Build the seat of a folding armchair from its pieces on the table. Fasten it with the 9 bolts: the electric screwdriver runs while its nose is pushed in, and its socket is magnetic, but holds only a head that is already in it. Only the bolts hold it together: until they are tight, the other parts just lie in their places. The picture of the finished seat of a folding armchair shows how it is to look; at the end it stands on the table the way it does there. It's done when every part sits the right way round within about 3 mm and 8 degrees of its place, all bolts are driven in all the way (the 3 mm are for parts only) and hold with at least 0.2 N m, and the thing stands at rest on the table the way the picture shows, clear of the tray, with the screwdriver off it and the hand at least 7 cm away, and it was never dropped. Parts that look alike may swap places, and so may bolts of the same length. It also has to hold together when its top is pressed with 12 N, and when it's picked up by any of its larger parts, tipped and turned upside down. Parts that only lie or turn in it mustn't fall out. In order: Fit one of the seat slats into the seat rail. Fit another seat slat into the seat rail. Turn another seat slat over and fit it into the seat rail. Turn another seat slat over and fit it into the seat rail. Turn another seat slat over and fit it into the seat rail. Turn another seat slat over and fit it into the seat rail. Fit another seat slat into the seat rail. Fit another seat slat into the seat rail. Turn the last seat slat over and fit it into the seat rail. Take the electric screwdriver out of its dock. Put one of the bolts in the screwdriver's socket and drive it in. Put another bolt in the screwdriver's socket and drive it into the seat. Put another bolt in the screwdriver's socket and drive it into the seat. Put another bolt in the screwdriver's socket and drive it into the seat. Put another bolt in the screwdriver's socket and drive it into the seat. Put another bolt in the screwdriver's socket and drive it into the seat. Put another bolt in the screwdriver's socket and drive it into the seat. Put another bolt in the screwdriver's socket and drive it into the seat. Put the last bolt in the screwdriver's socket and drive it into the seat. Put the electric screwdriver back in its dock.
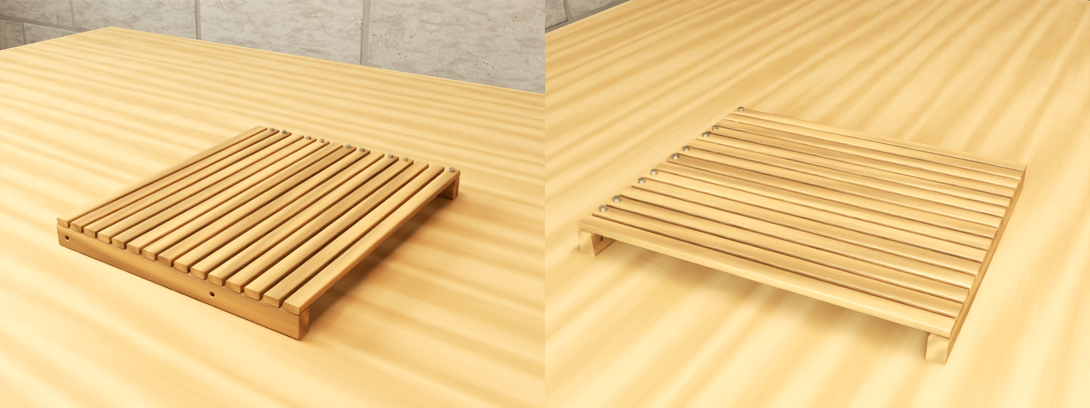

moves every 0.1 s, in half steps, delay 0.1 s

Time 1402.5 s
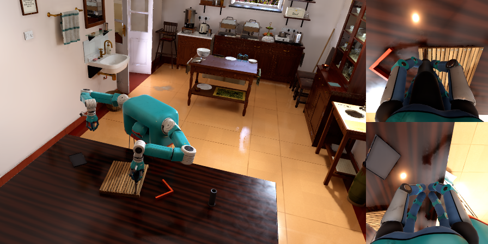C529 R350784708501600499586500552013t500487623i513500623m500513623r487500623e322745773 L451788582492599491424488436022t500518622i520500622m500483622r486500622e526747593

Lt502480488i467498476m509530479r519497489
Lt502480488i467498476m509530479r519497489
Lt502480488i467498476m509530479r519497489
Lt502480488i467498476m509530479r519497489
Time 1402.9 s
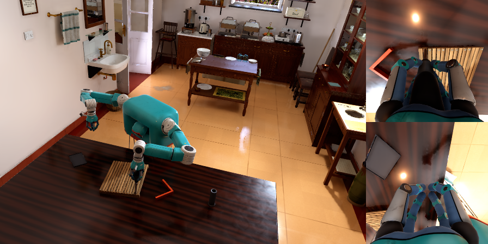C529 R350784708501600499586500552013t500487623i513500623m500513623r487500623e322745773 L451788582492599491424488436022t500518622i520500622m500483622r486500622e526747593

Lt502480488i467498476m509530479r519497489
Lt502480488i467498476m509530479r519497489e499528499
Lt502480488i467498476m509530479r519497489
Lt500482490i474500485m500526484r524500484
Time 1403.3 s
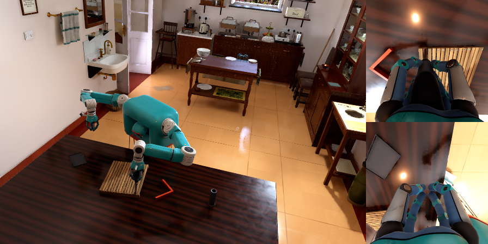C529 R350785708501600500586500552013t500487623i513500623m500513623r487500623e322745773 L451788582492599491424488436022t500518622i520500622m500483622r486500622e525748593

Lt500486493i480500490m500520489r518500489
Lt500490495i485500493m500515493r513500493
Lt500492497i488500495m500512495r509500495
L503512497499500499500t500494497i490500496m500510496r507500496
